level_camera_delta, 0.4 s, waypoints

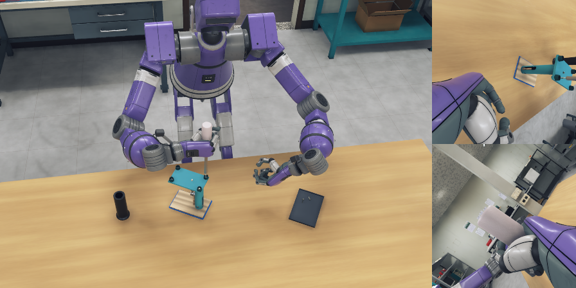R 28 1036 1065, 53 -4 85, 85 -2 -53, 0, tips 35 63 103, 20 37 69, 6 36 69, -9 32 63. L 171 1224 1069, -75 14 65, 29 -81 51, 2, tips 18 -34 107, 18 -60 108, 6 -44 74, -10 -40 66. Base. Camera 1362, 2 72 69, 100 -3 0

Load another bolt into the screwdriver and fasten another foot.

R502507500499500500500t499502499i502509487m500510488r499509492 L500500500500500500499t500500500i500500500m500500499r500500499 B500500500
